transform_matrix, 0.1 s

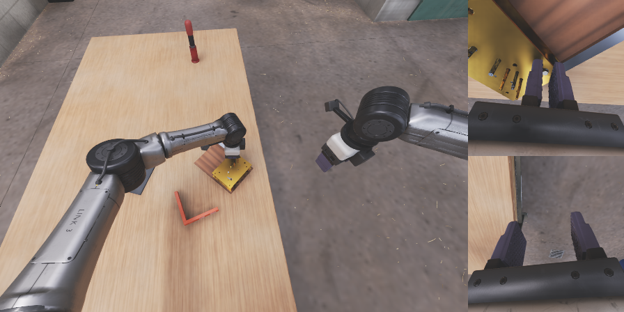R 451 -251 282, 0 0 -100, 46 -89 0, 60. L 579 22 58, 0 0 -100, 100 5 0, 12. Base. Head 2 62. Camera 224 2 708, 47 2 -88, 3 -100 0
right matrix: 0.889 0.459 -0.001 0.451 0.459 -0.889 0.003 -0.251 0.001 -0.003 -1.000 0.282; gripper: 0.060
left matrix: -0.053 0.999 0.001 0.579 0.999 0.053 0.000 0.022 0.000 0.001 -1.000 0.058; gripper: 0.012
base: 0.000 0.000 0.000
head: 0.035 1.083

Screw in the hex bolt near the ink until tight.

right matrix: 0.889 0.458 -0.003 0.451 0.458 -0.889 0.004 -0.251 0.000 -0.005 -1.000 0.282
left matrix: -0.500 0.866 0.001 0.579 0.866 0.500 0.000 0.022 0.000 0.001 -1.000 0.057
head: 0.032 1.082
